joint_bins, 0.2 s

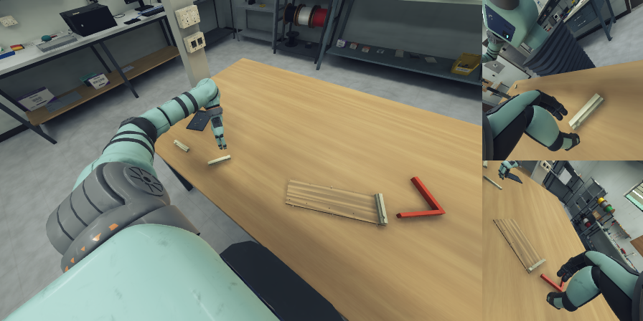R joints 36 84 -16 131 104 -77 43, 419 -248 251, -1 0 -100, 82 58 -1, 30, tips 13 18 104, 18 60 105, 4 60 105. L joints 29 68 -19 72 150 -132 -71, 393 459 74, 0 0 -100, 51 86 0, 36, tips 13 -15 105, 17 -63 105, 3 -63 105. Torso joints 234. Base. Head 41 48. Camera 122 52 589, 40 44 -81, 65 -76 -9

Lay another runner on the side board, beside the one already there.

128 128 128 128 128 128 128 94 128 128 128 128 128 128 128 128 128 124 129 130 131 127 130 127 113 128 128 128 128 128 128 128 128 128 128 128 128 128 128 128
